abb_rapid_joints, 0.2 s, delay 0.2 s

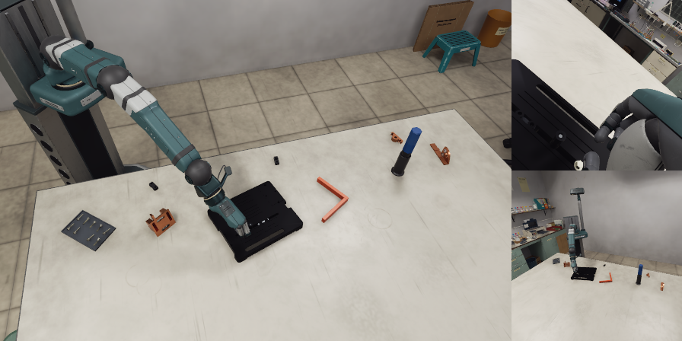R joints 13 77 45 17 14, 841 -157 54, 13 12 -98, 91 -41 7, 7, tips 18 31 107, 18 63 108, 6 44 74. Torso joints 636. Base. Camera 1159 -664 1047, -30 57 -76, 88 47 0
MoveAbsJ [13.0,76.6,44.8,16.7,14.0], vmax, fine, tool0;
g_MoveTo 7.1;
Set_thumb [18.1,31.0,106.6];
Set_index [17.7,62.6,108.2];
Set_middle [6.1,43.7,74.0];
Set_torso [635.9];
Set_base [0.0,0.0,0.0];

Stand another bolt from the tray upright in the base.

MoveAbsJ [12.9,73.1,46.6,18.4,14.1], vmax, fine, tool0;
g_MoveTo 7.2;
Set_thumb [18.0,31.1,106.6];
Set_index [17.5,62.6,108.2];
Set_middle [6.6,43.9,74.4];
